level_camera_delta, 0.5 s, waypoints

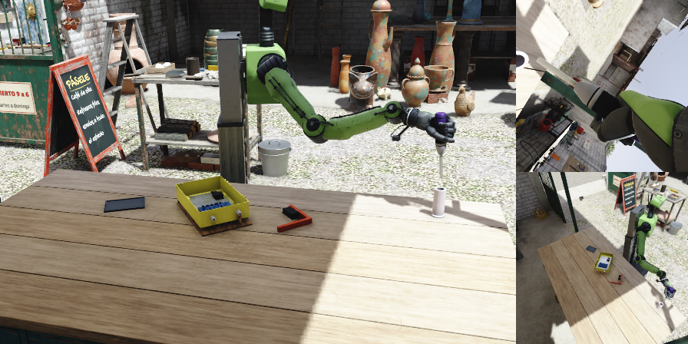R 608 534 1627, 26 9 -96, 96 8 26, 0, tips 35 62 104, 20 36 73, 5 35 72, -9 31 68. Base. Camera 1590, -1 37 93, 100 3 0

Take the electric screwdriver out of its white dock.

R499453499502506501500t498512493i500507479m500505479r499508478 B500500500
